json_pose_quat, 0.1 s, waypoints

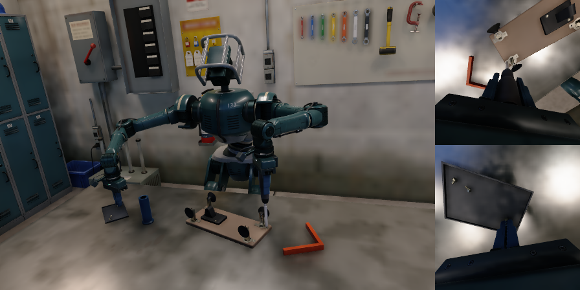R 492 -384 15, 0 0 -100, -25 -97 0, 2. L 534 298 172, 2 -2 -100, -86 -51 0, 35. Base. Camera 1493 541 677, -87 -36 -32, -35 93 -10
{"right": {"position": [0.492, -0.384, 0.015], "rotation": [0.001, 0.992, -0.125, 0.000], "gripper": 0.002}, "left": {"position": [0.534, 0.298, 0.172], "rotation": [0.005, 0.867, -0.497, 0.012], "gripper": 0.035}, "base": [0.000, 0.000, 0.000]}

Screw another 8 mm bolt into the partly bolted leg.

{"right": {"position": [0.492, -0.383, 0.019], "gripper": 0.000}, "left": {"position": [0.534, 0.298, 0.170], "rotation": [0.006, 0.868, -0.497, 0.010], "gripper": 0.000}}
